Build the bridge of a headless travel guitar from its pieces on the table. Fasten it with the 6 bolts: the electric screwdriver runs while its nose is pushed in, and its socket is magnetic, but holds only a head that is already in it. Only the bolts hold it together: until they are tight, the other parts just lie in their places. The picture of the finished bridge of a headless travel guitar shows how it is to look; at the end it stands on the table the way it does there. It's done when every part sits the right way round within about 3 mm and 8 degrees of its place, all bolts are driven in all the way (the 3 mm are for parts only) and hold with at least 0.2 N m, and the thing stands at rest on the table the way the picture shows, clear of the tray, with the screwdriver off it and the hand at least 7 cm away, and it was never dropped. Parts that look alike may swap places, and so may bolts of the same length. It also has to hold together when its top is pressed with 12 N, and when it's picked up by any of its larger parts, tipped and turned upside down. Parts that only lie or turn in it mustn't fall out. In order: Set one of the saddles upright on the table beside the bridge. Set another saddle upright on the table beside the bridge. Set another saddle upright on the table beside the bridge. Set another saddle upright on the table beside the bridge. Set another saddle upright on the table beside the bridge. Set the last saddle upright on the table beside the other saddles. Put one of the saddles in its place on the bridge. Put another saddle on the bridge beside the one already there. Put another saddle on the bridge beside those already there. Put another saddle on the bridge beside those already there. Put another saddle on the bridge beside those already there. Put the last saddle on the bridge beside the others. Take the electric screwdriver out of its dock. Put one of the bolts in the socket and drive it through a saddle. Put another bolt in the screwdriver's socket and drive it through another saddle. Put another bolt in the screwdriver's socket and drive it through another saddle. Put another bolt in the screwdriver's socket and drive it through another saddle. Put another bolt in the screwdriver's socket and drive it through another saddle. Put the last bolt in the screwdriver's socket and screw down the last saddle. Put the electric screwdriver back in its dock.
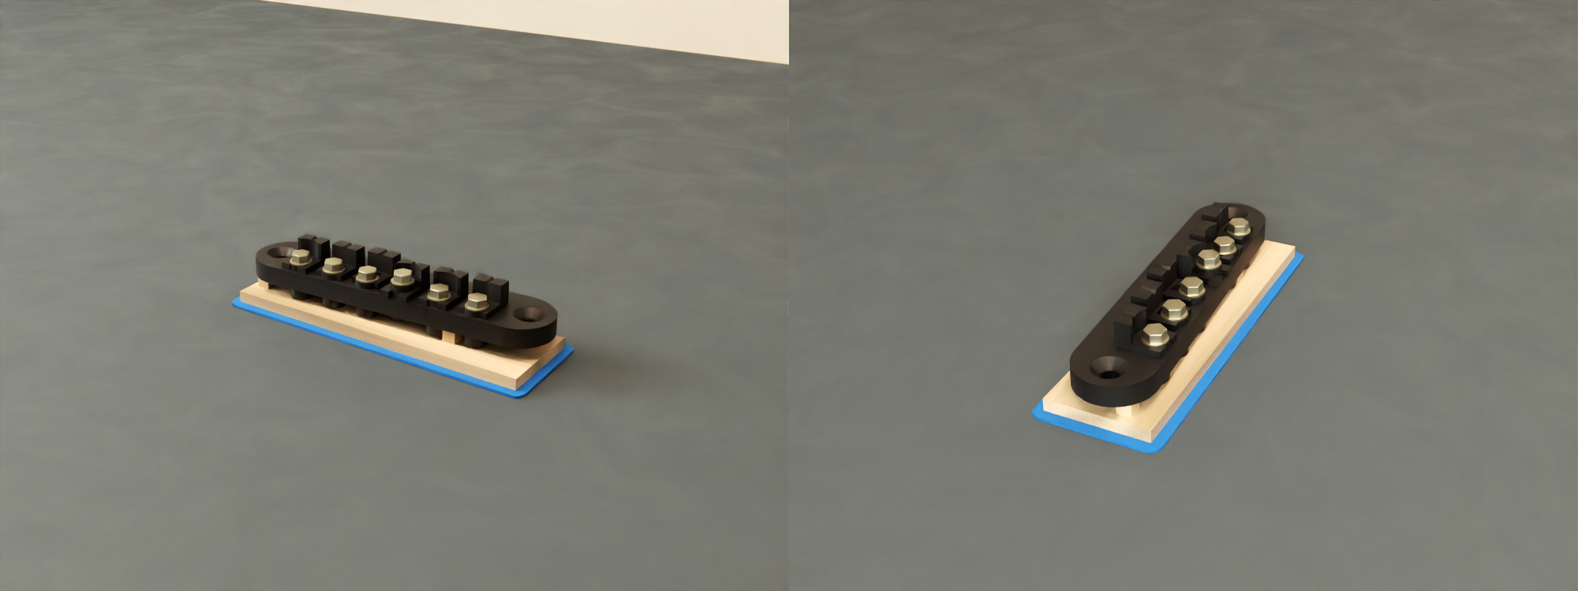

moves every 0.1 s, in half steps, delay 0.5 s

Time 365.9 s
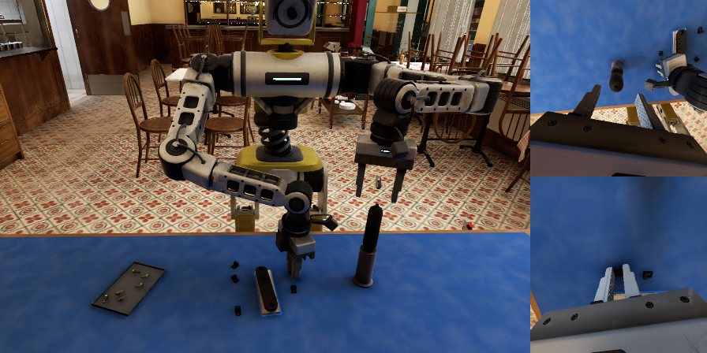C526 R516645408500600500535500406016e448576426 L558588404500600500405500530062e619539442

hold
hold
hold
hold
hold
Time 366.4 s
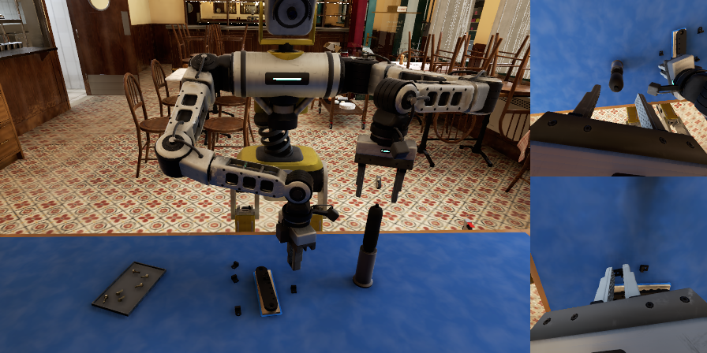C526 R516639408501600500535500406016e447573424 L558588404500600500405500530062e619539442

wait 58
R499498498
R497494497500504500500
R490490492500514500500
R479486483500530500500
R471484476500546500500
R470488472500562500500
R470492472500574500500
R472496478500580500500
R476500480500582500500
